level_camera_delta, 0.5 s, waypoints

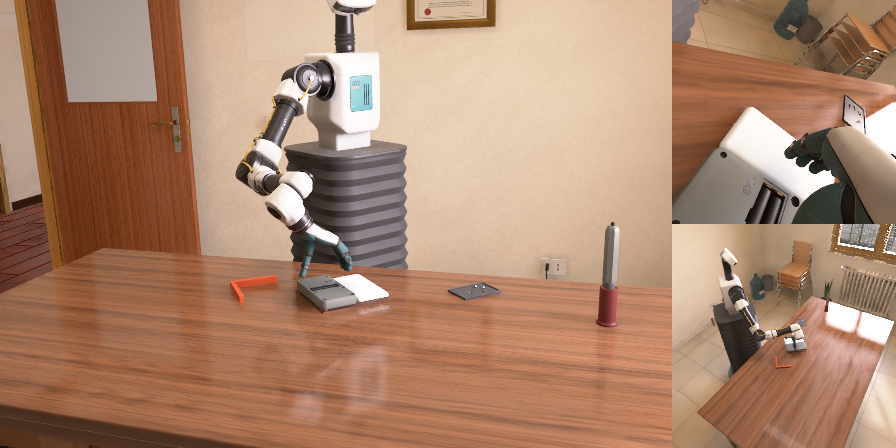R -53 575 1769, 1 100 1, 91 -2 42, 96, tips 16 -12 123, 21 105 124, 4 107 125, -13 107 122, -28 104 102. Base. Camera 653, -1 25 97, 100 4 0

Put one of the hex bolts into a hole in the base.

R500498491500500500500t500500500r500499500l500500500 B500500500
